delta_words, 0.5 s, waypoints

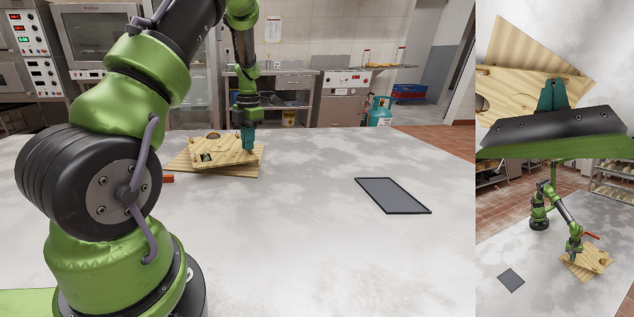R 28 255 639, 0 100 0, 55 0 -84, 6. Camera 314, -1 43 90, 100 1 0

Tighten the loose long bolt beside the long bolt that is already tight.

R left 1 away 4 cw 42 close 1
